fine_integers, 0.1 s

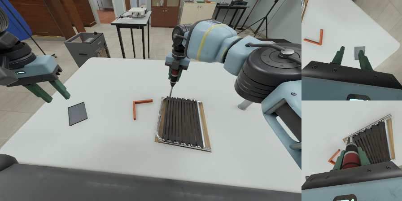R 665 -83 183, -4 1 -100, -34 -94 0, 37. L 393 329 287, 0 -1 -100, -35 94 0, 44. Base. Head 5 50. Camera 198 7 528, 64 5 -76, 8 -100 0
66502,-8340,18259,-30873,5404,608,3660,39280,32932,28712,5509,-30896,75,4354,0,0,0,850,8669

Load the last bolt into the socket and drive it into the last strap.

66494,-8241,18181,-30876,5402,599,2509,39253,32933,28724,5511,-30897,74,4354,12,-13,0,841,8668
